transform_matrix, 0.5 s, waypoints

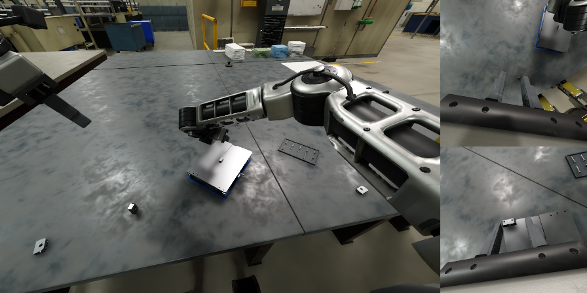R 583 -101 81, 49 -49 -72, -68 -73 3, 44. L 434 220 293, 25 -23 -94, -68 -74 0, 30. Base. Head -10 42. Camera 122 -15 457, 73 -13 -68, -18 -98 0
right matrix: 0.545 -0.680 0.491 0.583 -0.476 -0.733 -0.487 -0.101 0.690 0.032 -0.723 0.081; gripper: 0.044
left matrix: 0.693 -0.676 0.250 0.434 -0.636 -0.737 -0.231 0.220 0.341 0.001 -0.940 0.293; gripper: 0.030
base: 0.000 0.000 0.000
head: -0.180 0.741

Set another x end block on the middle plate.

right matrix: 0.755 -0.654 0.058 0.497 -0.487 -0.617 -0.618 -0.213 0.440 0.438 -0.784 0.108; gripper: 0.048
left matrix: 0.692 -0.676 0.253 0.435 -0.635 -0.737 -0.231 0.219 0.342 0.000 -0.940 0.294
head: -0.180 0.740
